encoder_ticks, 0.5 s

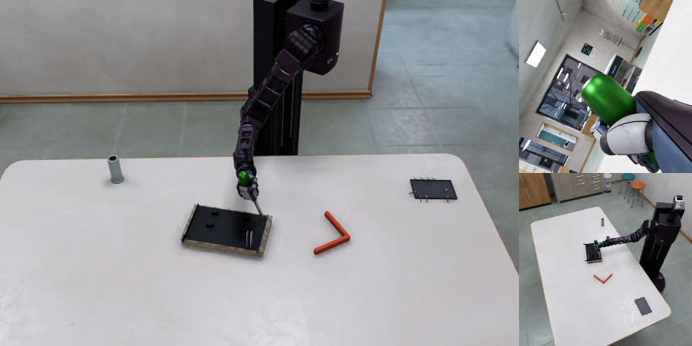R joints -27 12 69 95 123 -14 13, 197 -626 202, 95 -20 24, -17 -97 -15, 0, tips 30 55 86, 17 31 59, 5 29 59, -8 25 55, -18 24 54. Torso joints 686. Base. Camera 819 -1646 1328, -39 64 -66, 85 53 1
1741,2185,2830,3131,3448,1884,2200,0,30,55,86,17,31,59,5,29,59,-8,25,55,-18,24,54,686,0,0,2048

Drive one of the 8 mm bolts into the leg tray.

1757,2176,2830,3125,3443,1875,2185,0,28,63,81,17,38,42,5,38,46,-9,36,46,-18,33,39,686,0,0,2048
